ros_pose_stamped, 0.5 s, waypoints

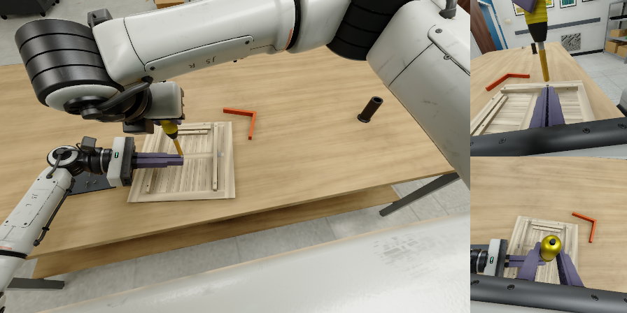R 480 66 232, 59 -10 -80, -16 -99 0, 32. L 478 77 78, 0 -96 -27, -100 0 0, 2. Base. Head -12 55. Camera 141 -15 537, 56 -12 -82, -21 -98 0
right_pose: {position: {x: 0.4801, y: 0.0657, z: 0.2323}, orientation: {x: 0.946, y: -0.076, z: 0.313, w: 0.025}}
right_gripper: {position: 0.0324}
left_pose: {position: {x: 0.4779, y: 0.0769, z: 0.0776}, orientation: {x: 0.563, y: -0.564, z: 0.427, w: 0.428}}
left_gripper: {position: 0.0017}
base: {forward: 0.0000, left: 0.0000, turn_left: 0.000}
head: {pan: -0.210, tilt: 0.959}

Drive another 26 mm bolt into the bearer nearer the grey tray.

right_pose: {position: {x: 0.4814, y: 0.0671, z: 0.2237}, orientation: {x: 0.946, y: -0.076, z: 0.313, w: 0.025}}
right_gripper: {position: 0.0000}
left_pose: {position: {x: 0.4777, y: 0.0769, z: 0.0777}, orientation: {x: 0.563, y: -0.564, z: 0.428, w: 0.428}}
left_gripper: {position: 0.0012}
